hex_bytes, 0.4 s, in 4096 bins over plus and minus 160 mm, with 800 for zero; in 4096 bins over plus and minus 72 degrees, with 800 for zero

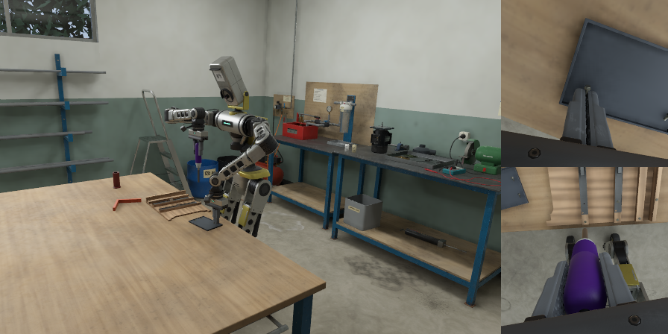R -270 405 1857, -1 100 -1, -71 0 70, 33. L -147 683 1598, -1 100 1, -79 -1 62, 1. Base. Camera 708, 1 25 97, 100 -3 0

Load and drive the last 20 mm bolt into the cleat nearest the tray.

8D87CB825800800800C8E7C89846BF6D8813957F8E800800800
